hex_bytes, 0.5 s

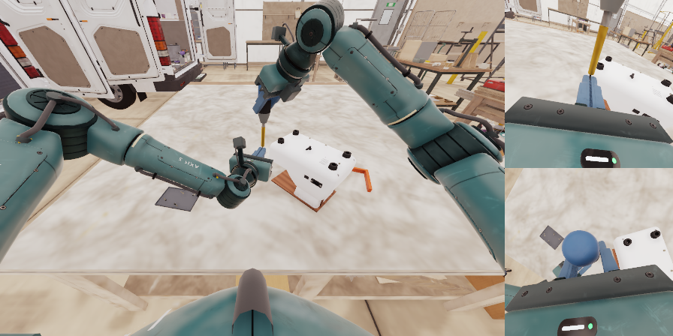R 31 165 457, -38 79 48, 78 0 62, 36. L 29 305 445, 34 13 93, 94 0 -34, 2. Base. Head 0 40. Camera 528, 0 64 77, 100 0 0

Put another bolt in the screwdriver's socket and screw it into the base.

7F380D80253B814BA4C2E800800800800800800FFF800800800800800
